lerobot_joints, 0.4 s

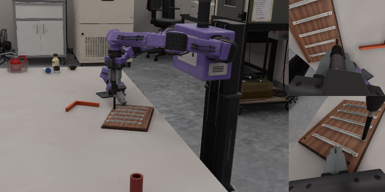R joints 60 50 95 96 -35 -58 112, 455 -56 33, -14 83 -53, 99 17 0, 3. L joints 102 14 79 80 72 102 -112, 524 0 166, 0 0 -100, 59 -81 0, 32. Torso joints 689. Base. Camera 1130 1771 667, -38 -88 -29, -92 39 4
{"right_j1.pos": 60.3, "right_j2.pos": 50.0, "right_j3.pos": 95.0, "right_j4.pos": 96.1, "right_j5.pos": -34.7, "right_j6.pos": -57.9, "right_j7.pos": 112.3, "right_grip.pos": 3, "left_j1.pos": 102.2, "left_j2.pos": 14.1, "left_j3.pos": 79.2, "left_j4.pos": 79.8, "left_j5.pos": 71.7, "left_j6.pos": 102.0, "left_j7.pos": -111.6, "left_grip.pos": 34, "t1.pos": 688.8, "forward.pos": 0.0, "left.pos": 0.0, "turn_left.pos": 0.0}

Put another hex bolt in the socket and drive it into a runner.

{"right_j1.pos": 60.3, "right_j2.pos": 50.0, "right_j3.pos": 95.0, "right_j4.pos": 96.1, "right_j5.pos": -34.8, "right_j6.pos": -57.9, "right_j7.pos": 112.3, "right_grip.pos": 6, "left_j1.pos": 104.1, "left_j2.pos": 13.6, "left_j3.pos": 79.5, "left_j4.pos": 79.7, "left_j5.pos": 72.1, "left_j6.pos": 103.7, "left_j7.pos": -111.1, "left_grip.pos": 23, "t1.pos": 688.7, "forward.pos": 0.0, "left.pos": 0.0, "turn_left.pos": 0.0}
